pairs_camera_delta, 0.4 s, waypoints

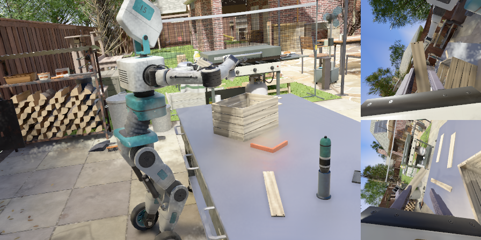R 283 -293 1859, 5 6 100, 21 98 -7, 62. L 185 -344 1954, 23 15 -96, -36 93 6, 41. Base. Camera 1380, -11 -95 -29

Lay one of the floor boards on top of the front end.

R: position x=-10 y=-14 z=+34 rotation rx=+6.4 ry=-4.7 rz=+26.2 | L: position x=+0 y=+0 z=+0 rotation rx=+0.0 ry=+0.0 rz=-0.1 grip=-10 | base forward=+0 left=+0 turn_left=+0.0
